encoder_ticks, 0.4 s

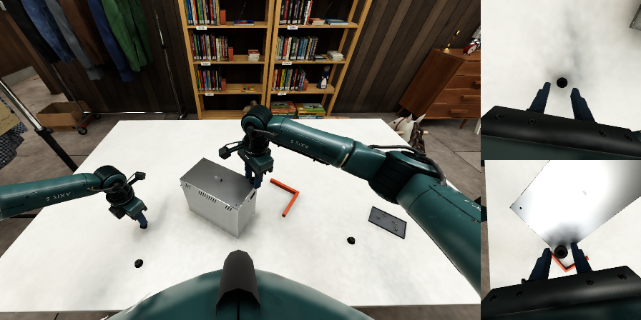R joints 70 17 -75 82 -110 96 122, 492 -43 200, 0 0 -100, 86 50 0, 38. L joints 67 58 -99 89 -103 62 6, 442 347 56, 0 1 -100, -50 -87 -1, 40. Torso joints 469. Base. Camera 112 -1 642, 73 -1 -68, -1 -100 0
2841,2236,1197,2984,792,3140,3437,38,2814,2705,918,3058,877,2748,2111,40,469,0,0,2048

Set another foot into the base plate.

2859,2246,1210,3003,808,3164,3443,38,2796,2691,915,3038,870,2730,2112,40,469,0,0,2048
